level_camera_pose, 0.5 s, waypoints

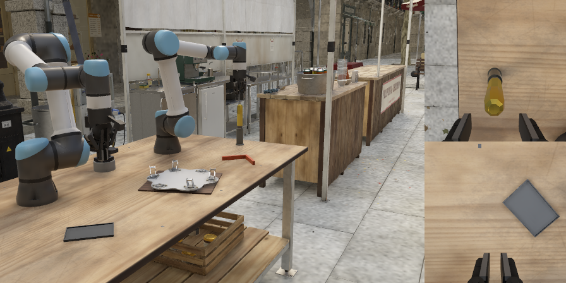R -364 344 1349, 0 100 0, -51 0 -86, 12. L 150 297 2398, 0 100 -2, -47 -2 -88, 53. Camera 576, 0 23 97, 100 2 0
R409586587500600500449500414012 L537574850500600498453498412053

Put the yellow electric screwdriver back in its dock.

done
